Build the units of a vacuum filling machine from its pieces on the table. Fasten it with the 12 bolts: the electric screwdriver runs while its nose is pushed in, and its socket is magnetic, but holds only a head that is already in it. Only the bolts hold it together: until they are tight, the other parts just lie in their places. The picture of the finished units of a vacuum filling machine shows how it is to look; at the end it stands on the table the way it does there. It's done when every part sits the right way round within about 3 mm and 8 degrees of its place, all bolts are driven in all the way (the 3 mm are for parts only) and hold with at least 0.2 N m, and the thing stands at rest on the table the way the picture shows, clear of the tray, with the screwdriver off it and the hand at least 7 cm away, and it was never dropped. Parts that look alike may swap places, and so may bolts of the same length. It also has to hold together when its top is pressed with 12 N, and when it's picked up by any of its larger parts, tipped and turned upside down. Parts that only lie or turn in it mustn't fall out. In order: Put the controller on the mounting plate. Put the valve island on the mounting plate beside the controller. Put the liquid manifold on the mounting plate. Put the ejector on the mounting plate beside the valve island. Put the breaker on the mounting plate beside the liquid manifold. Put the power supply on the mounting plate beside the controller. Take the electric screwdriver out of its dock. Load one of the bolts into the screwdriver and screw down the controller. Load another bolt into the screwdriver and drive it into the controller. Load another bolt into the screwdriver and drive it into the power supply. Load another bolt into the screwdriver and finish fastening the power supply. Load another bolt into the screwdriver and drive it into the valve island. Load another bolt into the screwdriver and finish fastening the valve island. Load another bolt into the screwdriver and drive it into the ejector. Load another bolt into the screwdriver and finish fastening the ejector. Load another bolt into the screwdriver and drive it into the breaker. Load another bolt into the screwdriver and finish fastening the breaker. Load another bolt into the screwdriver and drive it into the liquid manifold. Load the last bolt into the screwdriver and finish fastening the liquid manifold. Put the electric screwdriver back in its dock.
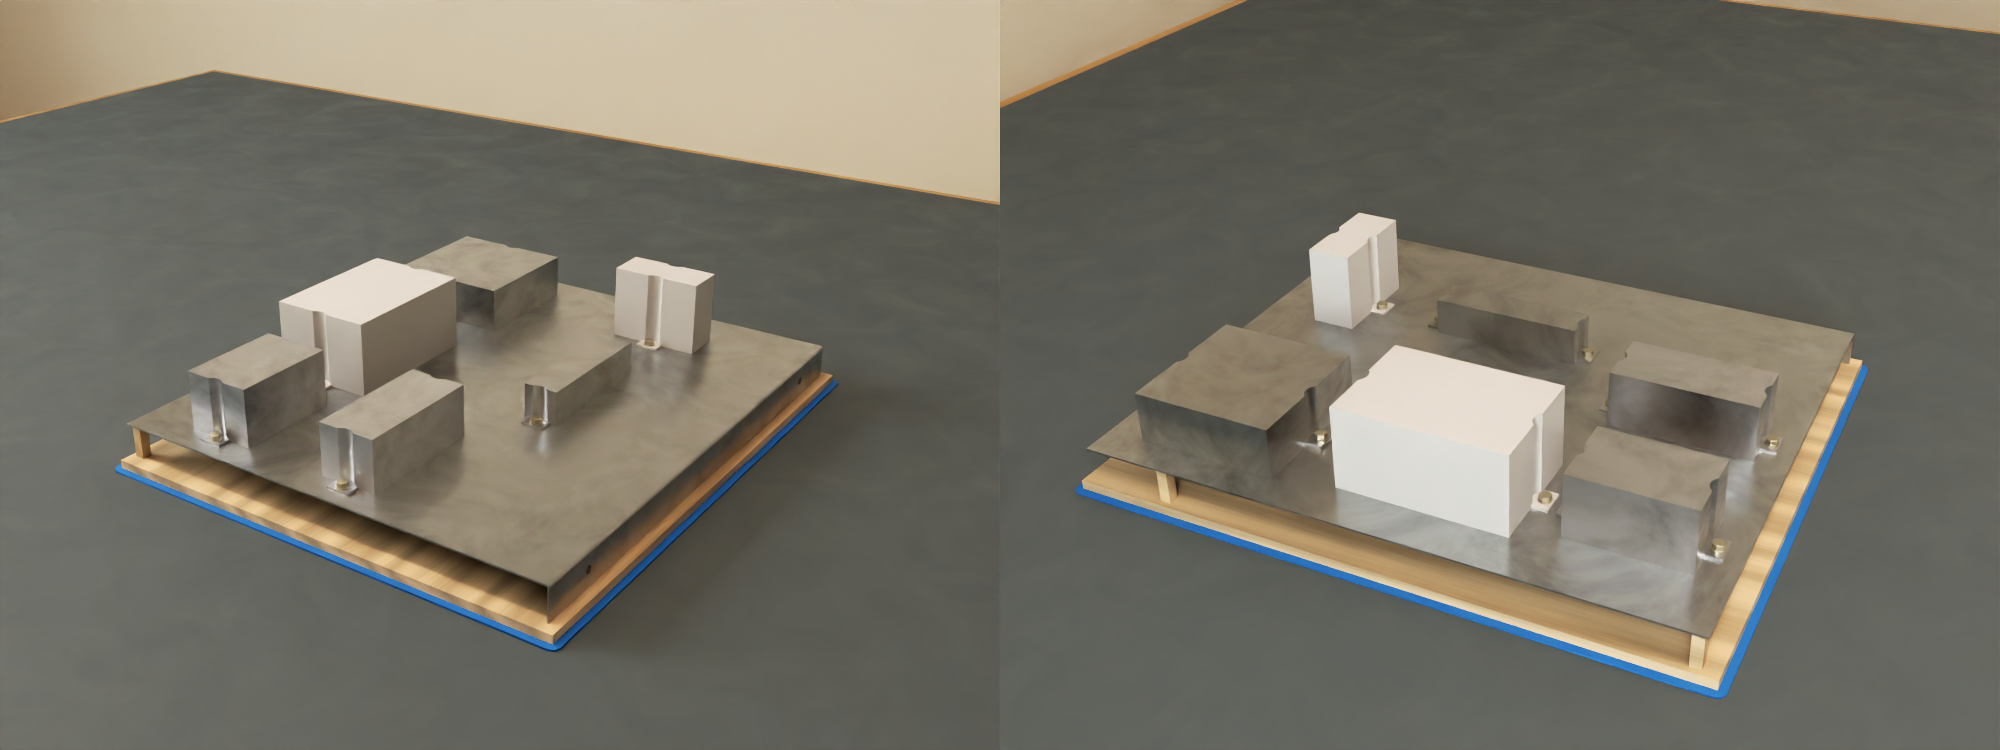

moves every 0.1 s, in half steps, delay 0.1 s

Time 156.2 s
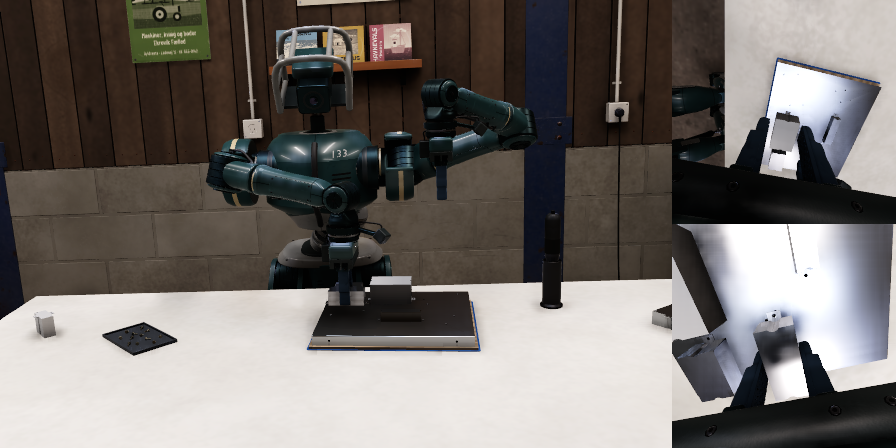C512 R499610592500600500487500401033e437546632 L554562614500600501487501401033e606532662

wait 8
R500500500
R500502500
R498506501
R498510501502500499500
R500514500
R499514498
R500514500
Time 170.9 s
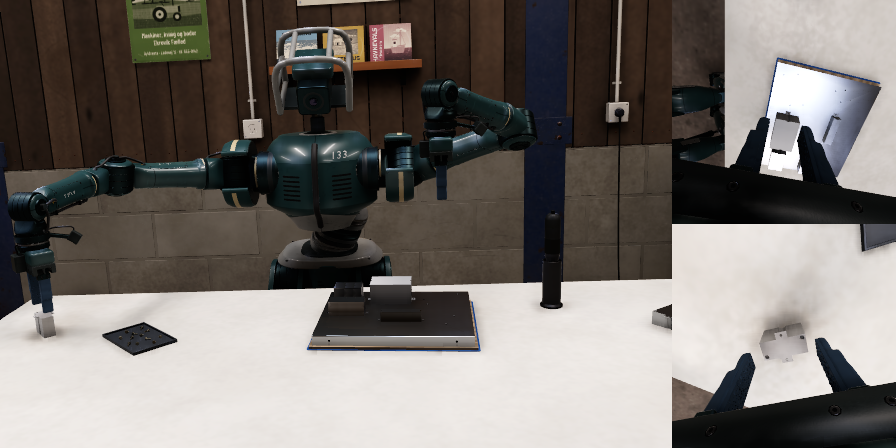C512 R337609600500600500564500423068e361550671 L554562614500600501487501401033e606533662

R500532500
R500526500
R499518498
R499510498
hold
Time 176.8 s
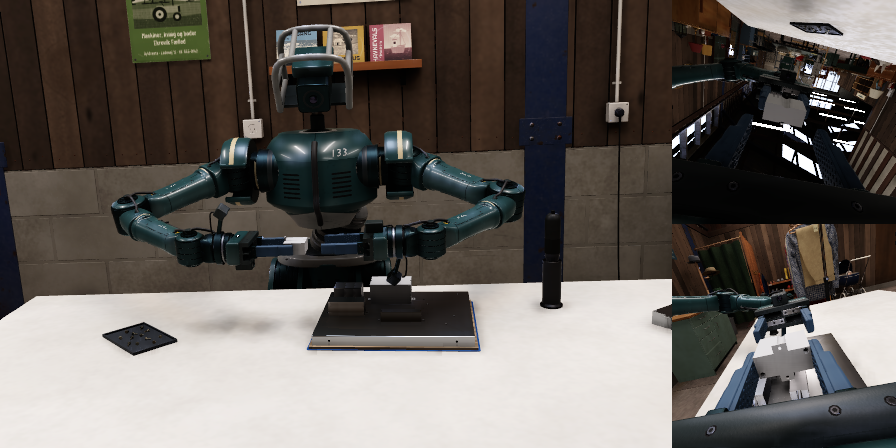C512 R474581595600500493493499400053e373572657 L489580594400500509491501400067e595572644

hold
hold
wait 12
L498500501
L492498503
L485498502
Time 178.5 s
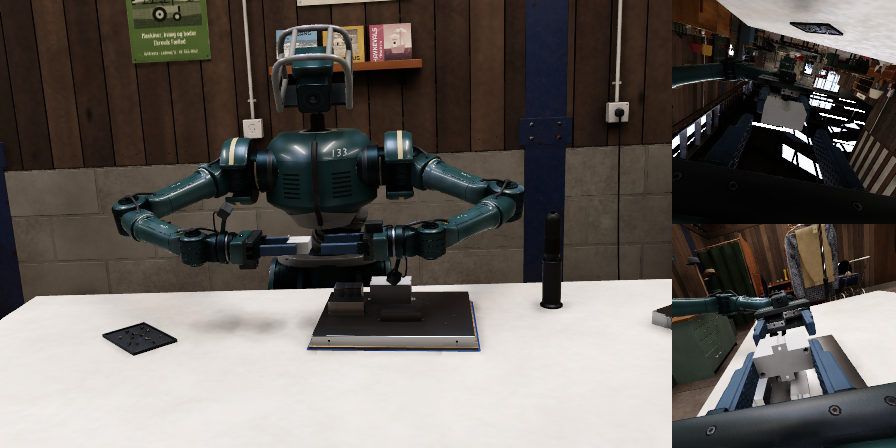C512 R476581595600500492492499400053e374573656 L489580594400500509491501400067e595572644

L474500504
L468500506
L466500507500502500500
L470500505
L473500502
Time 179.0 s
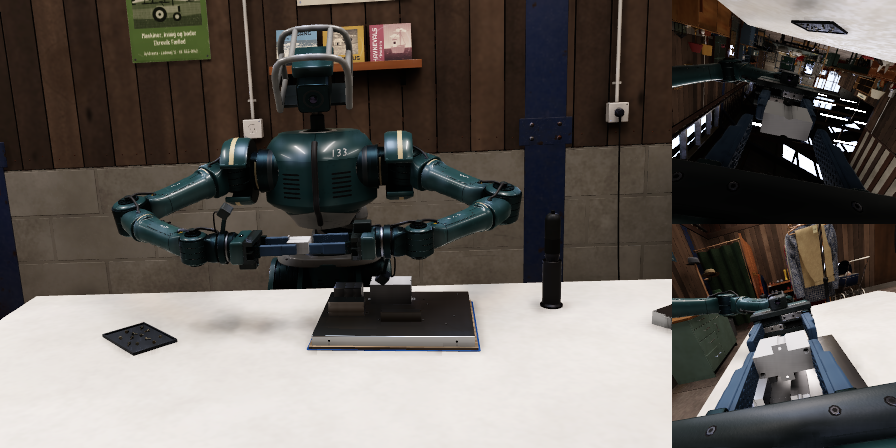C512 R476581595600500492492499400053e374573656 L483580595400500509491501400067e592573642

L479502501
L487502498
L493502500
hold
hold
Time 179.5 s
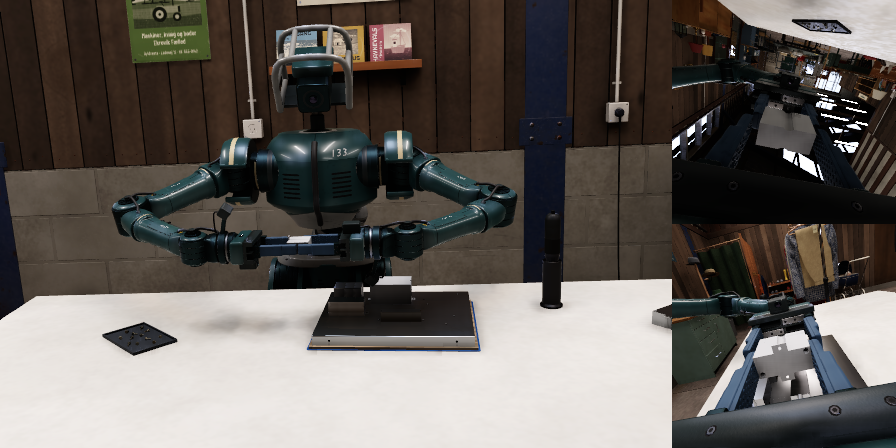C512 R476581595600500492492499400053e374573656 L478580595400500510490501400067e589574640

L502500499501500502474
hold
L500500500
hold
hold
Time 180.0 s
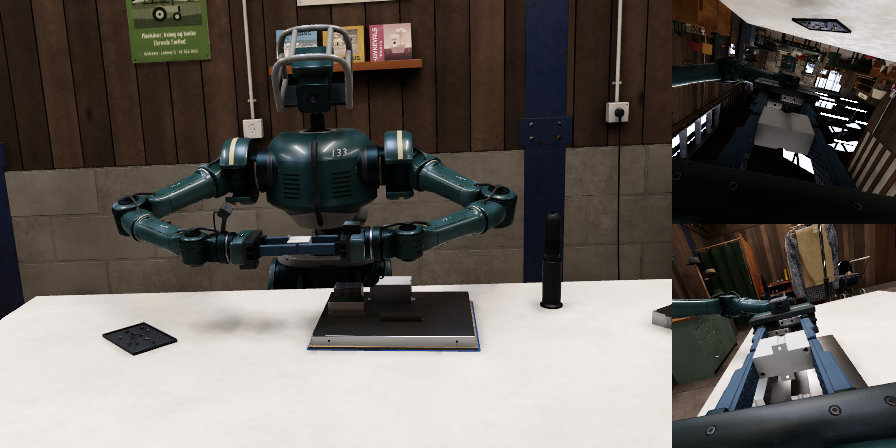C512 R476581595600500493493499400053e374573656 L478580595400499509491501400053e589574640

hold
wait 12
R499500498500500500514
R499500498500500500513
hold
hold
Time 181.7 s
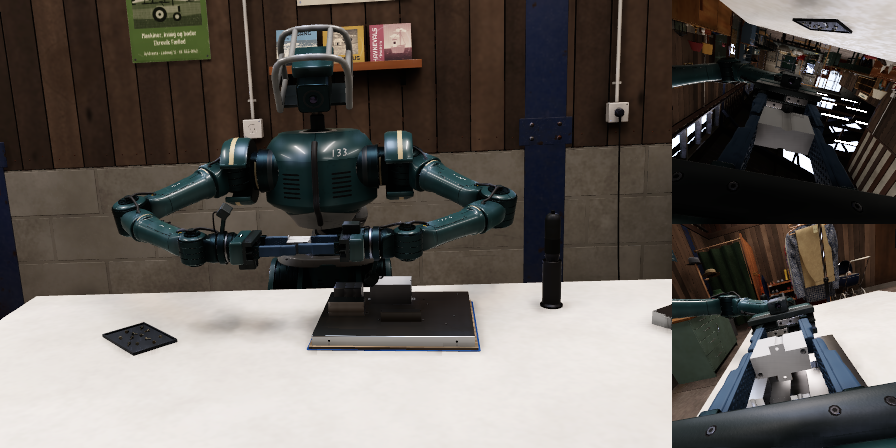C512 R475581595600500493493499400066e374572656 L478580596400499510490501400053e589574640

R498500501
R488500500
R473498502499500503500
R455498507500500507500e475476520
R439494516502500518500 L506502499500500496500
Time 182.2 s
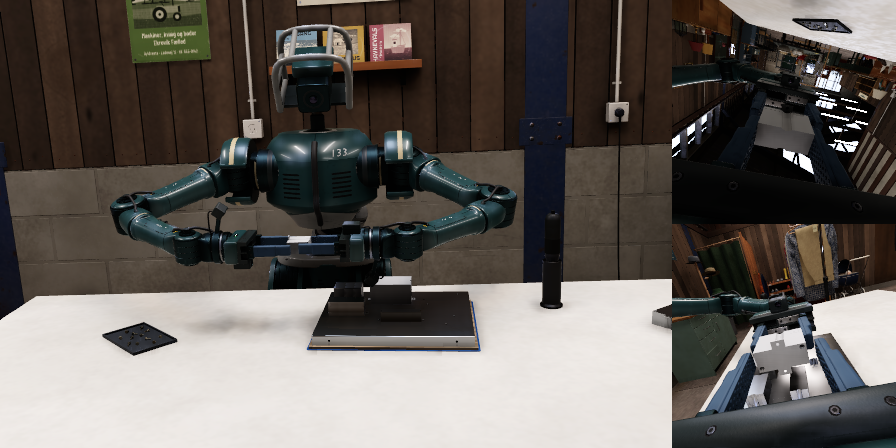C512 R473581595600501493493499400066e372572658 L478580596400499510490501400053e589574640

R430484527502500534500 L519506493497500488500
R426480536503500547500 L538512489496500474500
R422482541504500556500 L561520481495500458500
R420482542506498560500 L579524475493500448500e524414509
R419480540505498561500 L587528474493500443500
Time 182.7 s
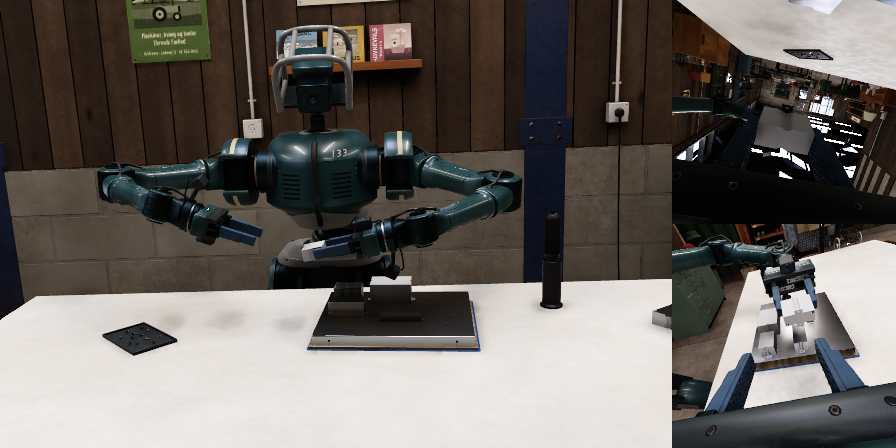C512 R452576604592539493493499400066e362554669 L488584592403523509491500400053e592566641

R418480539506500562500 L593532475494500440500
R415480538506500562500 L598534477495502439500
R414476536506500562500 L600528476494502440500
R414476539506498562500 L601526477493502439500e493444504
R412476540506498562500e509458515 L600524478493502439500
